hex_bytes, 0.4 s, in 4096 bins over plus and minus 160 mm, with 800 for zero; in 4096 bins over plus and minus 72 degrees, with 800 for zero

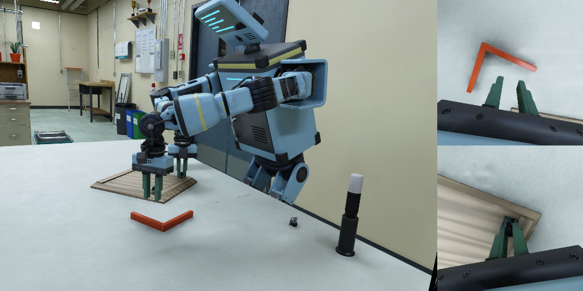R -125 382 1225, 1 100 1, 98 -1 22, 11. L -173 342 879, 0 100 0, -93 0 37, 26. Base. Camera 419, 1 20 98, 100 -6 0

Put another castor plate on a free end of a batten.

8007FC815800800800FF4800800800800800800C2D800800800
